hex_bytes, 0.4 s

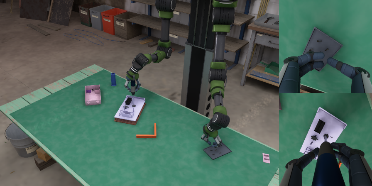R -60 1043 1634, 1 100 0, 95 -1 30, 26, tips 0 -21 144, 12 22 146, -12 21 146. L 432 1187 1211, 21 98 -1, -78 17 60, 6, tips 0 12 129, 12 -11 131, -12 -11 131. Base. Camera 1231, -1 55 84, 100 1 0

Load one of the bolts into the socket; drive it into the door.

8147C2801800800800E9A800800800800800800800800800800800800800800800F42800800800800800800800800800800800800
